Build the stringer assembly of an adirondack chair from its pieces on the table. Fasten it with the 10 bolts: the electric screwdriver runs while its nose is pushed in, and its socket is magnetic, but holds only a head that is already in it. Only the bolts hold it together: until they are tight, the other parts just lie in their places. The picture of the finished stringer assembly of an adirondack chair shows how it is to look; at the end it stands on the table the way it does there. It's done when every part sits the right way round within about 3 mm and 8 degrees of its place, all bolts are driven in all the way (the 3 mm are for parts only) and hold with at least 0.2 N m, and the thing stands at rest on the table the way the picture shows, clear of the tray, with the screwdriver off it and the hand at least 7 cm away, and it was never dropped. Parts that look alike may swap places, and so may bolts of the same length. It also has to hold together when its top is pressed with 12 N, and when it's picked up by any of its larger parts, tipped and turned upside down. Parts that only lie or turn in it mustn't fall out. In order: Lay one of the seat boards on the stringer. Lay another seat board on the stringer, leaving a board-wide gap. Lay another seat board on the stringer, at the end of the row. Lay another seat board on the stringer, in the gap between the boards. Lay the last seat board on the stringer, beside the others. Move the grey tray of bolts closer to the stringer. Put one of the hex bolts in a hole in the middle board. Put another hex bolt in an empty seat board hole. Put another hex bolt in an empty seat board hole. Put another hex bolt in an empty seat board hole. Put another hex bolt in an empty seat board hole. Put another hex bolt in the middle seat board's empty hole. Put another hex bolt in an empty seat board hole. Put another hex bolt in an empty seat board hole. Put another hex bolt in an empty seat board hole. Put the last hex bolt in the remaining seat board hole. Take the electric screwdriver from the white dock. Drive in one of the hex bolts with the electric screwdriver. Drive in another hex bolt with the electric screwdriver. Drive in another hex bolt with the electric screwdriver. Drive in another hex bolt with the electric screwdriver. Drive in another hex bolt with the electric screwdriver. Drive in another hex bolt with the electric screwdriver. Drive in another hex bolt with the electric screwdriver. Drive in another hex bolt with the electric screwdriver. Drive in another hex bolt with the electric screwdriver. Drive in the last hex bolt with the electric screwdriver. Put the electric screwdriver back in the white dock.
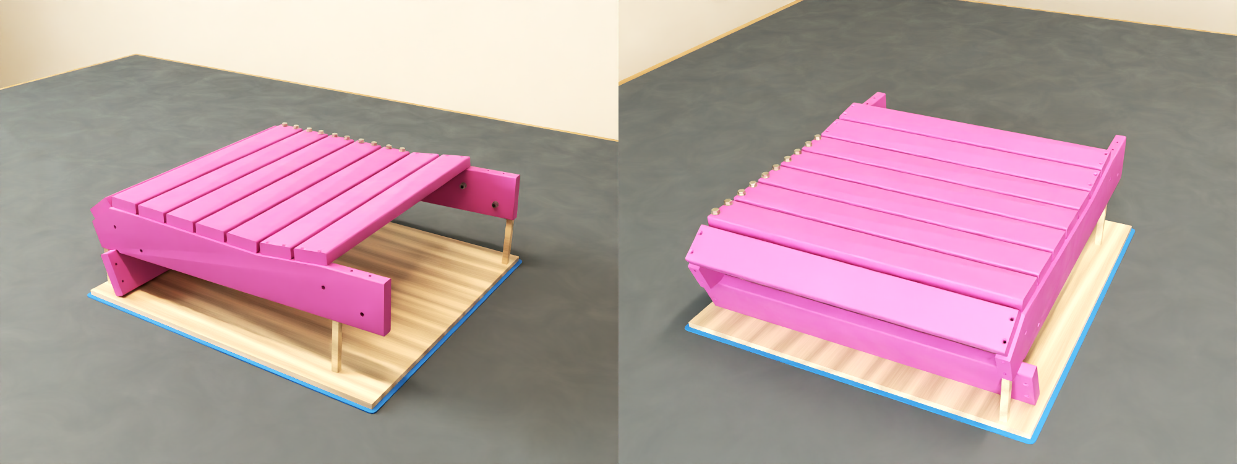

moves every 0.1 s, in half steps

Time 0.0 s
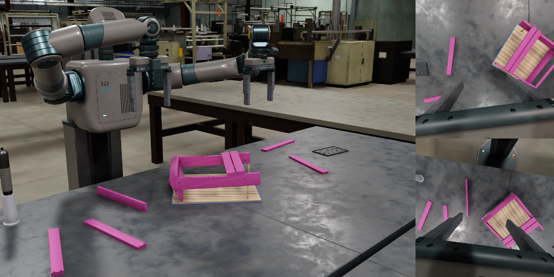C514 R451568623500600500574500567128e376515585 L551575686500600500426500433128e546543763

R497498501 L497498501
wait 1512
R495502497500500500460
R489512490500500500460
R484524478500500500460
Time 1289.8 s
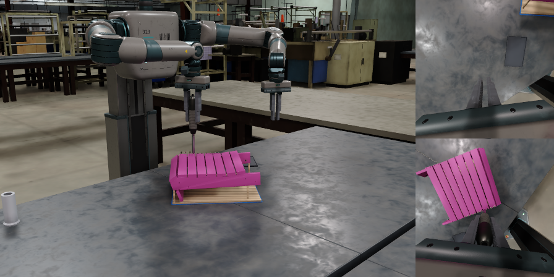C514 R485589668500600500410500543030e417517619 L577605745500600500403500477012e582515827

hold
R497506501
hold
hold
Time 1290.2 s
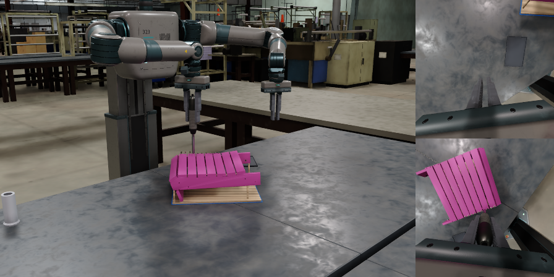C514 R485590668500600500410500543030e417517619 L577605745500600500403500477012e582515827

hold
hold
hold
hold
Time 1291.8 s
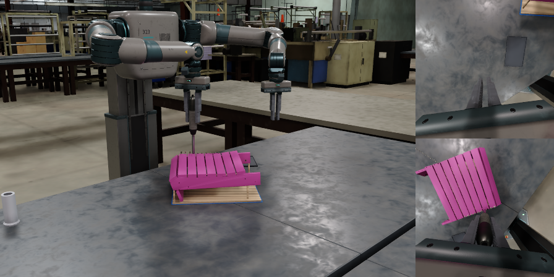C514 R485590668500600500410500543030e417517619 L577605745500600500403500477012e582515827

R497506501
hold
hold
R497500501
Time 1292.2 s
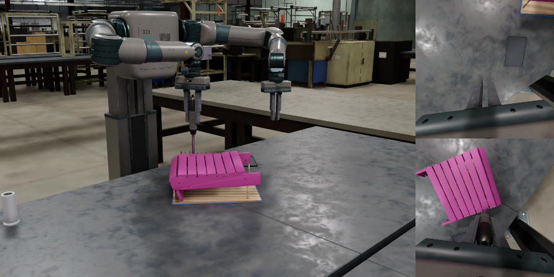C514 R485590668500600500410500543030e417517619 L577605745500600500403500477012e582515827

R498494504
R498492504
hold
hold
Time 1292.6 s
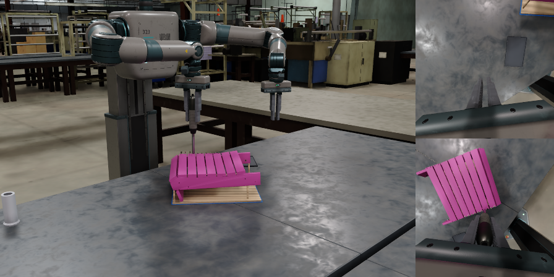C514 R485589669499600499410500543030e417517619 L577605745500600500403500477012e582515827

hold
hold
hold
hold
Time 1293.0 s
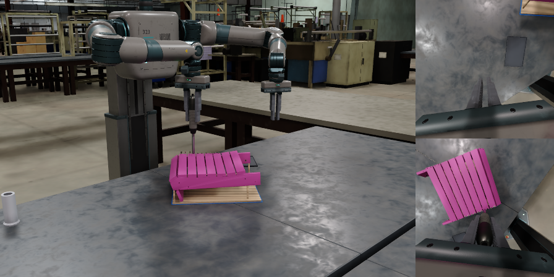C514 R485589669500600499410500543030e417517619 L577605745500600500403500477012e582515827

hold
hold
hold
hold
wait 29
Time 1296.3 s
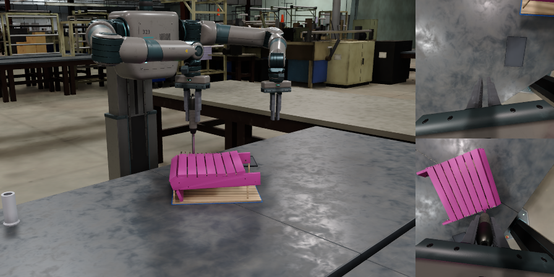C514 R485589669499600499410500543030e417517619 L577605745500600500403500477012e582515827

hold
hold
hold
hold
hold
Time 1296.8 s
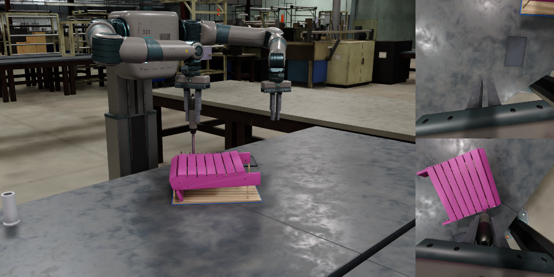C514 R485589669499600499410500543030e417517619 L577605745500600500403500477012e582515827

hold
hold
hold
hold
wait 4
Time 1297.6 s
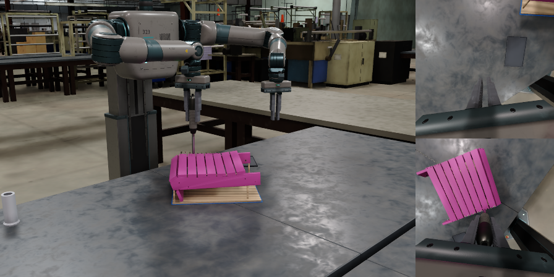C514 R485589669499600499410500543030e417517619 L577605745500600500403500477012e582515827

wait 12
R497498501
R497490501
R496482500
R496474500
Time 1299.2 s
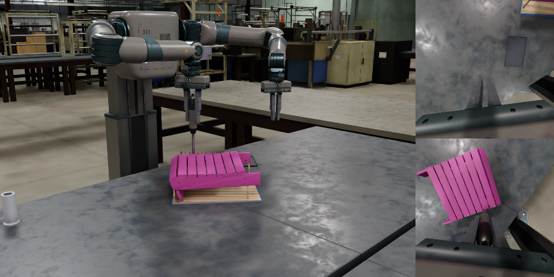C514 R485589669500600499410500543030e417517619 L577605745500600500403500477012e582515827

R491470500
R482478500
R477486497
R477494497
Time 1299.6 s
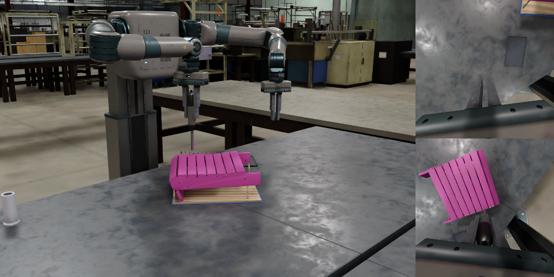C514 R484586669500600500410500543030e415515618 L577605745500600500403500477012e582515828

R481500497
R487504498
R492508498
R496508500
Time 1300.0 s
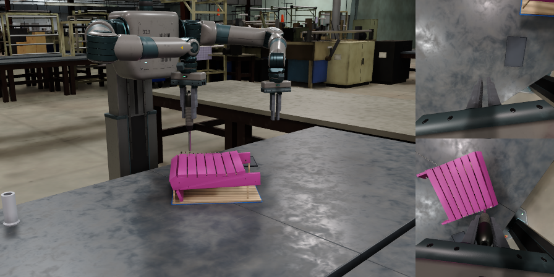C514 R482586668500600500410500543030e413515618 L577605745500600500403500477012e582515827

R497506501
hold
hold
hold
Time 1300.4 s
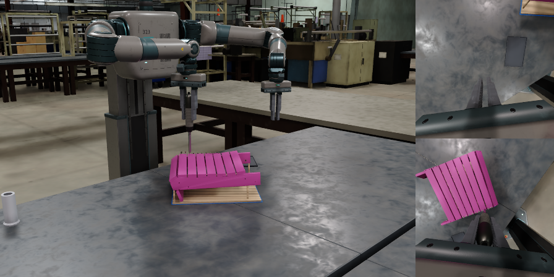C514 R482587668500600500410500543030e413516618 L577605745500600500403500477012e582515827

hold
hold
hold
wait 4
R497496501499500497500
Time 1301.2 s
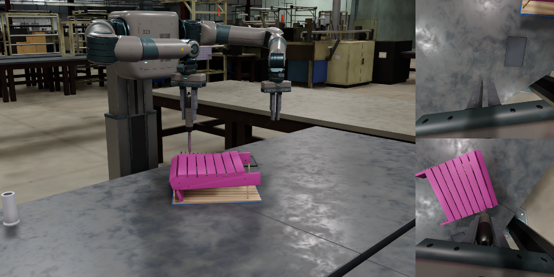C514 R482587668499600500410500543030e413516618 L577605745500600500403500477012e582515827

hold
hold
hold
R498498499
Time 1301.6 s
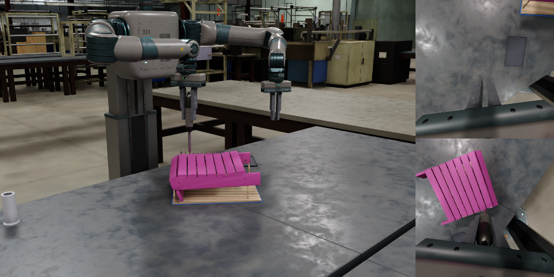C514 R481587668500600500410500543030e413516618 L577605745500600500403500477012e582515827

hold
hold
hold
hold
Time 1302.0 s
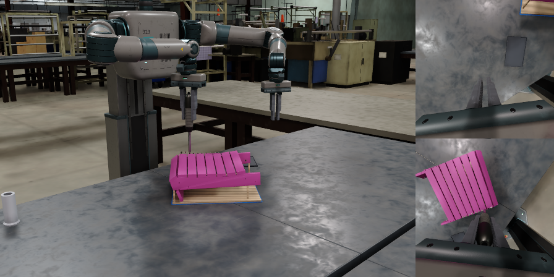C514 R482587668500600500410500543030e413516618 L577605745500600500403500477012e582515827

hold
hold
hold
hold
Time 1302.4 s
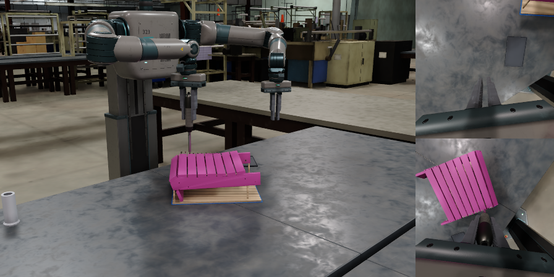C514 R482587668500600500410500543030e413516618 L577605745500600500403500477012e582515827

hold
hold
hold
hold
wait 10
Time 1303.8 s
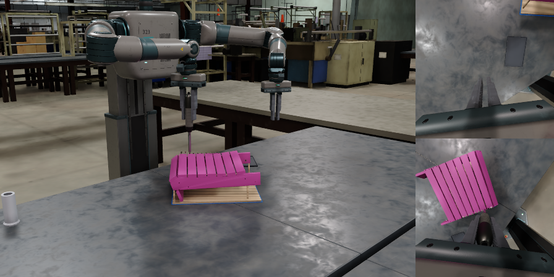C514 R482587668500600500410500543030e413516618 L577605745500600500403500477012e582515827

hold
hold
hold
hold
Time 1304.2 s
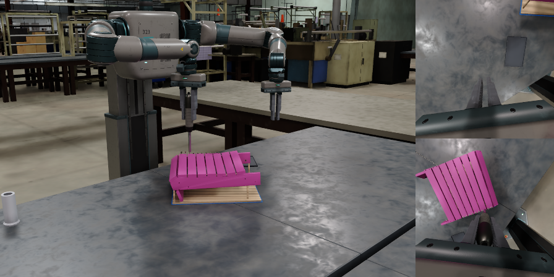C514 R482587668500600500410500543030e413516618 L577605745500600500403500477012e582515827

hold
hold
hold
hold
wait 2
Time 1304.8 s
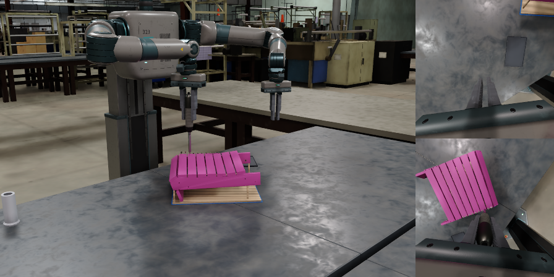C514 R482587668500600500410500543030e413516618 L577605745500600500403500477012e582515827

hold
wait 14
R497496501
hold
R495494502
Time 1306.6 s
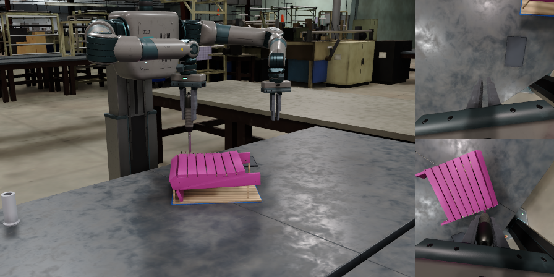C514 R482587668500600500410500543030e413516618 L577605745500600500403500477012e582515827

hold
R495496502
R496498500
R497500501
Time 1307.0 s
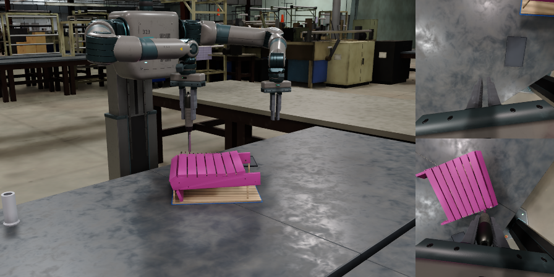C514 R481587668500600500410501543030e413516618 L577605745500600500403500477012e582515827

R498500499
hold
R496498503
hold
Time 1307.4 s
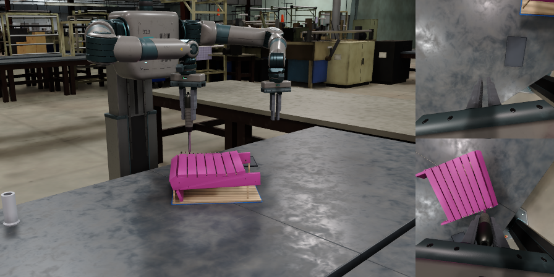C514 R481587668500600500410500543030e413516618 L577605745500600500403500477012e582515827

R495500502
R494500499
R495500497
hold
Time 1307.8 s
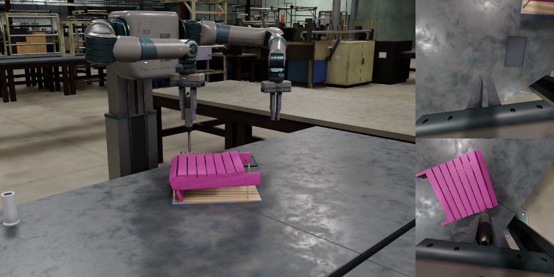C514 R481587668501600500410501543030e412516618 L577605745500600500403500477012e582515827

R497502501
R497506501
R497508501
R497510501
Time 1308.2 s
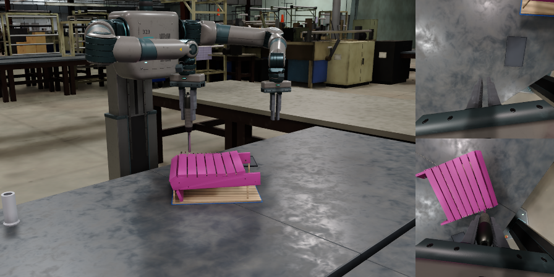C514 R481588668501600500410501543030e412516618 L577605745500600500403500477012e582515827

hold
hold
R498504499
hold
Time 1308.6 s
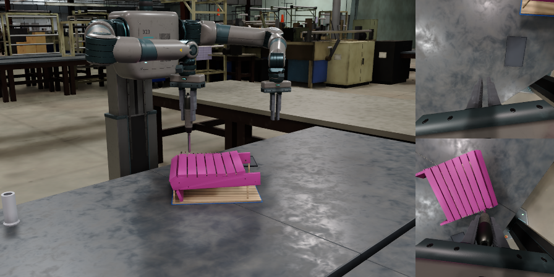C514 R481588668500600500410500543030e412517618 L577605745500600500403500477012e582515827

R498504499
hold
R497504501
hold
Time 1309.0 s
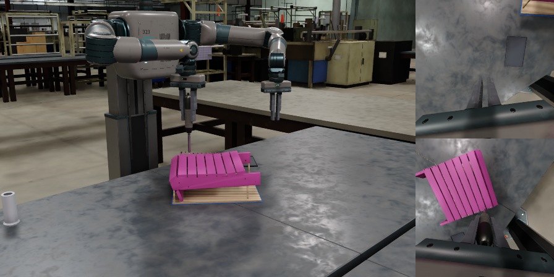C514 R481588668500600500410500543030e413517618 L577605745500600500403500477012e582515827

hold
R497504501500500500500
hold
R498506499
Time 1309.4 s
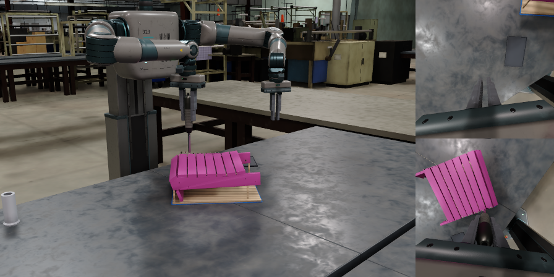C514 R481588668500600500410500543030e413517618 L577605745500600500403500477012e582515827

hold
hold
hold
hold
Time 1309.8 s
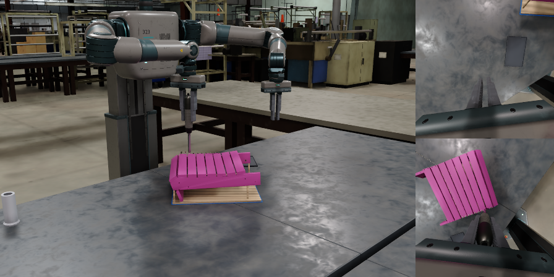C514 R481589668500600500410500543030e413517618 L577605745500600500403500477012e582515827

R496506500
hold
hold
hold
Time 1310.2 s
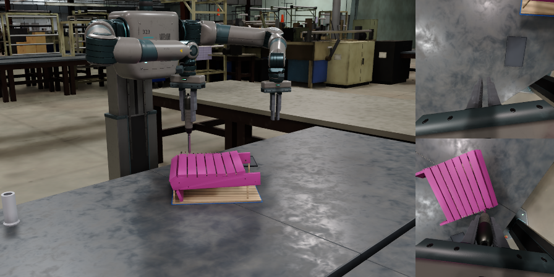C514 R481589668500600500410500543030e413517618 L577605745500600500403500477012e582515827

R496506498
hold
hold
Re503498499
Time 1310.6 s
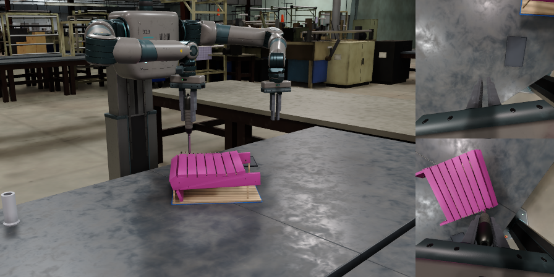C514 R481589668500600500410500543030e412517618 L577605745500600500403500477012e582515827

R497506501
hold
hold
hold
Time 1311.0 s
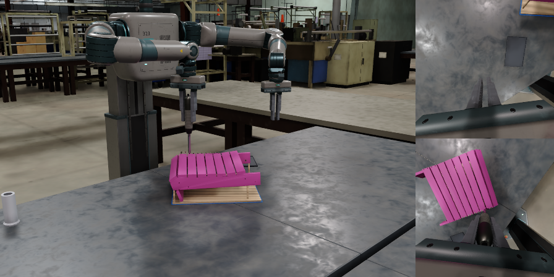C514 R481589668500600500410500543030e413516618 L577605745500600500403500477012e582516828

hold
hold
R498506499
hold
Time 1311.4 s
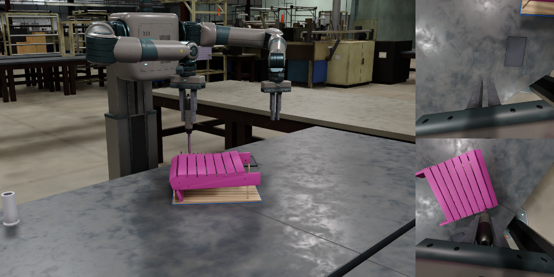C514 R481589668500600500410500543030e413516618 L577605745500600500403500477012e582516828

hold
R497506501
R496506500
hold
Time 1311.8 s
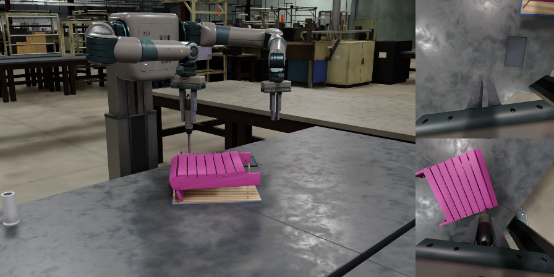C514 R481589668500600500410500543030e413517618 L577605745500600500403500477012e582516828

hold
hold
R497506501
hold
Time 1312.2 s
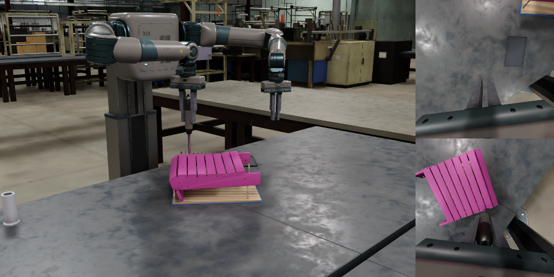C514 R481590668500600500410500543030e413517618 L577605745500600500403500477012e582516828

hold
hold
hold
R496506500
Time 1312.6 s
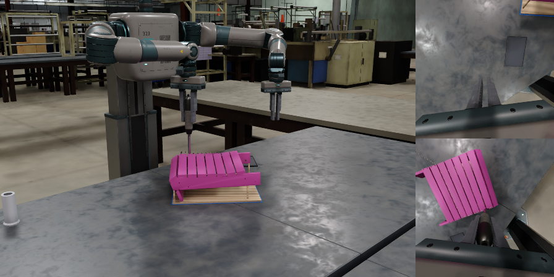C514 R481590668500600500410500543030e413517618 L577605745500600500403500477012e582516828

hold
hold
hold
hold
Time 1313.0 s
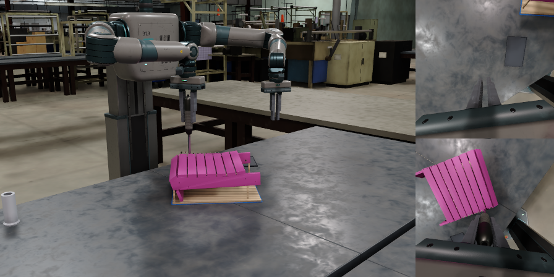C514 R481590668500600500410500543030e413517618 L577605745500600500403500477012e582516828

R497506501
hold
hold
hold
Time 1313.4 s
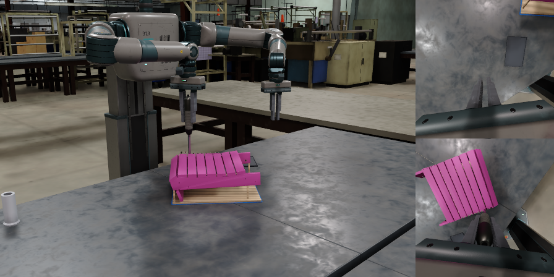C514 R481590668500600500410500543030e413517618 L577605745500600500403500477012e582516828

R496506500
hold
hold
R498506499
